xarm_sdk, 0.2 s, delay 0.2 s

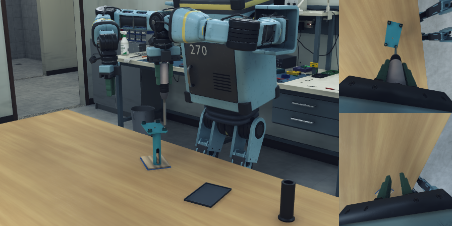R 366 -289 232, 0 0 -100, -87 -50 0, 24. L 380 48 328, 0 1 -100, -87 49 1, 32. Base. Camera 1469 1200 650, -67 -69 -27, -72 70 -1
right.set_servo_cartesian([365.8, -289.0, 231.7, 179.9, 0.0, -59.9])
right.set_gripper_position(186)
left.set_servo_cartesian([379.8, 48.1, 328.3, 179.6, 0.4, -119.6])
left.set_gripper_position(248)
base.move(0.0, 0.0, 0.0)

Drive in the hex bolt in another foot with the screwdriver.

right.set_servo_cartesian([365.7, -289.1, 231.7, 179.9, 0.0, -59.9])
left.set_servo_cartesian([376.2, 42.6, 318.8, 179.6, 0.4, -119.6])
left.set_gripper_position(0)
base.move(-0.1, 0.1, 0.0)
